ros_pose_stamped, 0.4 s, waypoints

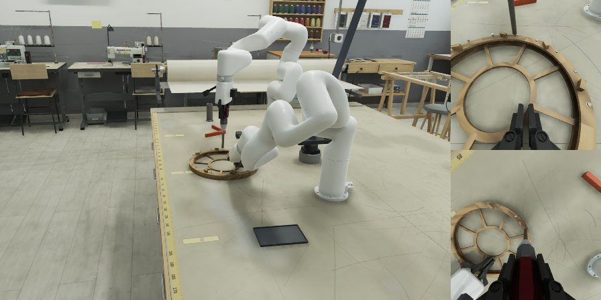R 383 -151 205, 2 -2 -100, -56 -83 0, 32. L 356 45 34, 0 -71 -70, -100 0 -1, 7. Camera 728 1462 645, -20 -91 -35, -98 21 2
right_pose: {position: {x: 0.3827, y: -0.1509, z: 0.2045}, orientation: {x: 0.956, y: -0.294, z: 0.011, w: 0.006}}
right_gripper: {position: 0.0316}
left_pose: {position: {x: 0.3565, y: 0.0455, z: 0.0340}, orientation: {x: 0.651, y: -0.654, z: 0.275, w: 0.271}}
left_gripper: {position: 0.0068}

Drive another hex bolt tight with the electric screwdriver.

right_pose: {position: {x: 0.3804, y: -0.1512, z: 0.1979}, orientation: {x: 0.955, y: -0.295, z: 0.008, w: 0.005}}
right_gripper: {position: 0.0000}
left_pose: {position: {x: 0.3558, y: 0.0463, z: 0.0303}, orientation: {x: 0.653, y: -0.653, z: 0.270, w: 0.271}}
left_gripper: {position: 0.0083}
